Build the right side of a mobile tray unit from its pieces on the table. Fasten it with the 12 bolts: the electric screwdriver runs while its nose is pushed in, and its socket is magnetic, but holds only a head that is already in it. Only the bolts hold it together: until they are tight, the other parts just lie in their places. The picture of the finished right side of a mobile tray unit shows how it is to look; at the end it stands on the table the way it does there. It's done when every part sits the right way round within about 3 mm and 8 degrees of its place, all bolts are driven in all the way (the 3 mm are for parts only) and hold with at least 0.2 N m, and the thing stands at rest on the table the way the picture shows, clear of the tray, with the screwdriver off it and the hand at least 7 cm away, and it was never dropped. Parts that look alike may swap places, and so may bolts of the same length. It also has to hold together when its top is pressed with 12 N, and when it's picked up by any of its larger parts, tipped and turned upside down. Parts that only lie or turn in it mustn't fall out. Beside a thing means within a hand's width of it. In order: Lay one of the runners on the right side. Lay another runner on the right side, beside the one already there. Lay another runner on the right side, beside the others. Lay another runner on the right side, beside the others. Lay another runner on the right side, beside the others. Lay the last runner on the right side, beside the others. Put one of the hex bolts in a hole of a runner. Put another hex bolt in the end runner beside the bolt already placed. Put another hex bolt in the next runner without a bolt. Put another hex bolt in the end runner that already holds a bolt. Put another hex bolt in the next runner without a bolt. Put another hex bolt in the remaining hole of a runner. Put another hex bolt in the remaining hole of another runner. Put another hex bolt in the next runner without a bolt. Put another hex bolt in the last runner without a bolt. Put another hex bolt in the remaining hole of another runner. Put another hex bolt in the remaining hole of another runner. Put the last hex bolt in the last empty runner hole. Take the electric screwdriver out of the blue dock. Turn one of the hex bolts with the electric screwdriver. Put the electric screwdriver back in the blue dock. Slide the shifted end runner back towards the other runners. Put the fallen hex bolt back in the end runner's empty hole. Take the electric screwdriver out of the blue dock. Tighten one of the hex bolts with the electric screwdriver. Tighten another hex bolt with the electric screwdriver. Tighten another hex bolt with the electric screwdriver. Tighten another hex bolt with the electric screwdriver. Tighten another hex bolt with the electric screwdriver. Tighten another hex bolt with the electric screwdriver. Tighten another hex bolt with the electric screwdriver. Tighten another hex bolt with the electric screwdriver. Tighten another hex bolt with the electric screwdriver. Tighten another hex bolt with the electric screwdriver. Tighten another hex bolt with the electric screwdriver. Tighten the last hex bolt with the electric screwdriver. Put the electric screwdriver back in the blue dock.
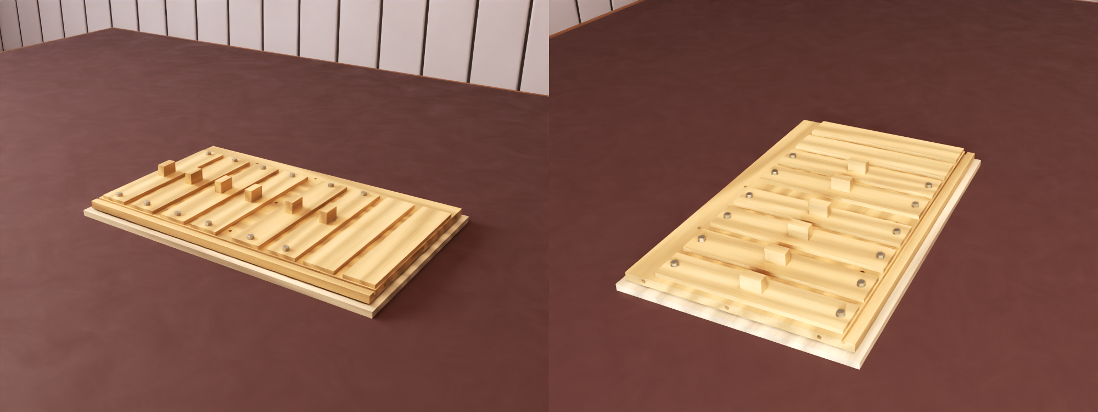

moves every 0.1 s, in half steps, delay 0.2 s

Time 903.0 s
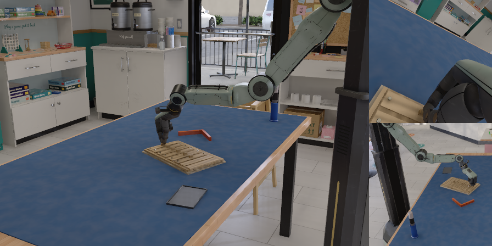C517 R474651688498600499452500588000t518552646i523563648m508554576r487552567e573581635

hold
hold
hold
hold
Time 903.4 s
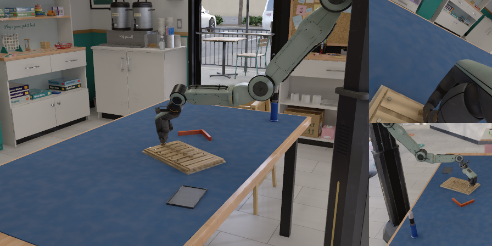C517 R474651688498600499452500588000t518552646i523563648m508554576r487552567e573581635

hold
hold
hold
hold
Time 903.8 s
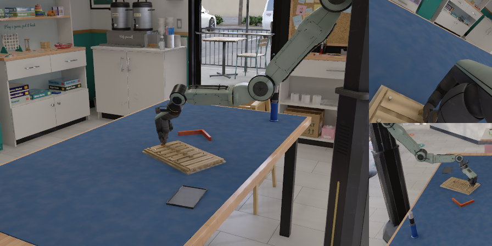C517 R474651688498600499452500588000t518552646i523563648m508554576r487552567e573581635

hold
hold
hold
hold
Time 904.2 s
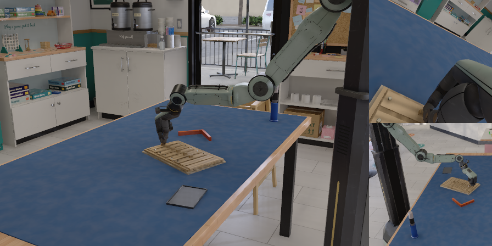C517 R474651688498600499452500588000t518552646i523563648m508554576r487552567e573581635

hold
hold
hold
hold
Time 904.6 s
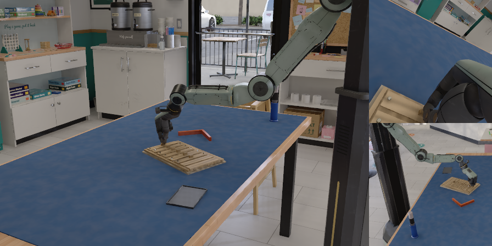C517 R474651688498600499452500588000t518552646i523563648m508554576r487552567e573581635

hold
hold
hold
hold
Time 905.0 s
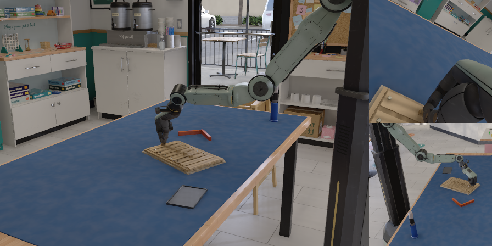C517 R474651688498600499452500588000t518552646i523563648m508554576r487552567e573581635

hold
hold
hold
hold
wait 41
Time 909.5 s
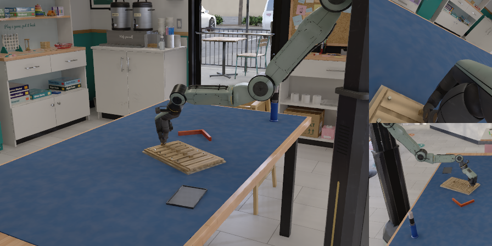C517 R474651688498600499452500588000t518552646i523563648m508554576r487552567e573581635

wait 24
R502498499
R502492499
R500482500t502504499i501495498m500500501r500499501
R498466501t502499500i500499500m500499506r500498505
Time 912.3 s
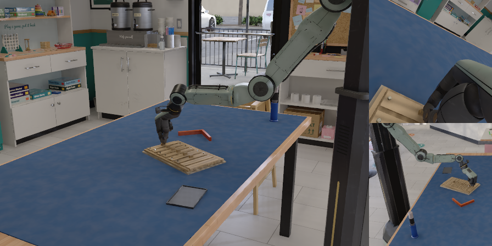C517 R474651688498600499452500588000t518552646i523562648m508554576r487552567e574581635

R498462501t501493502i499505502m500498509r500498506
R500468500t501492502i499507502m500500508r500497509
R501478502m500501508r500498508
Rm500500506
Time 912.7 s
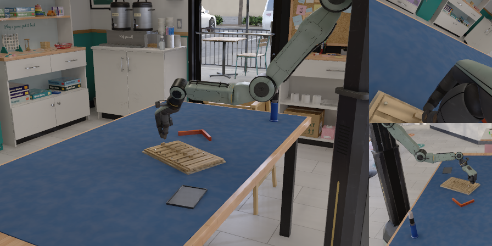C517 R474644688497600499452500588000t519548648i522565650m508552583r487550572e574582635

hold
hold
hold
hold
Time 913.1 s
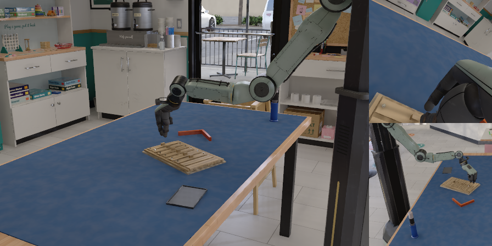C517 R474642688498600499452500588000t519544649i522570650m508552590r487548579e574582635

hold
hold
hold
hold
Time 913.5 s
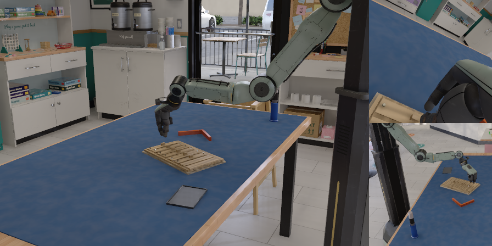C517 R474642688498600499452500588000t519544649i522570650m508552590r487548579e574582635

hold
hold
hold
hold
